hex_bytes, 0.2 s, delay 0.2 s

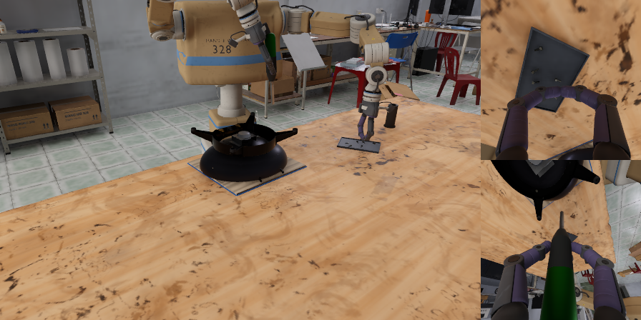R 97 234 1158, 42 90 8, -6 -6 100, 27, tips 0 -22 146, 0 22 146. L 447 510 1225, -8 99 -8, 5 -7 -100, 0, tips 0 7 130, 0 -6 130. Base. Camera 542, 0 43 90, 100 0 0

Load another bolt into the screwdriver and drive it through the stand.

7F98267F97E17FA802E7B8008008008008008005D37F27ED6F36276D3FFF800800800800800800800800800
